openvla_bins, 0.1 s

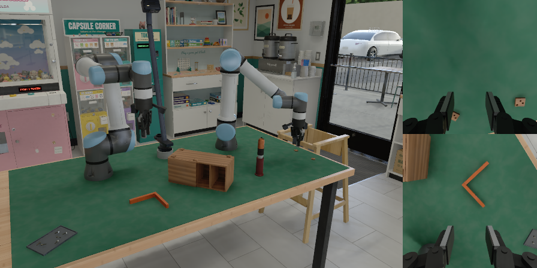R -243 -12 1374, 0 95 31, -16 31 -94, 40. L 571 48 1905, -1 95 32, -18 -31 93, 40. Camera 758, 0 -95 -32

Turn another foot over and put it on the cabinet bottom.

128 128 128 128 128 128 121 144 130 127 128 125 127 120
